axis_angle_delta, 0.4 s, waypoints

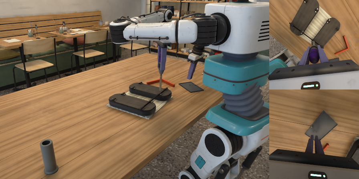R 455 -174 58, 18 6 -98, -30 96 0, 8. L 377 141 205, 0 1 -100, 94 -35 0, 32. Base. Camera -483 880 565, 76 -51 -40, -55 -83 0

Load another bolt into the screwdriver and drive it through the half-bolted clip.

right position: 0.0 -0.5 0.4; rotation: 0.00 -0.03 -1.00 30.9; gripper: 0.9
left position: 0.0 0.0 0.1; gripper: 0.0
base: 0.0 0.0 0.0
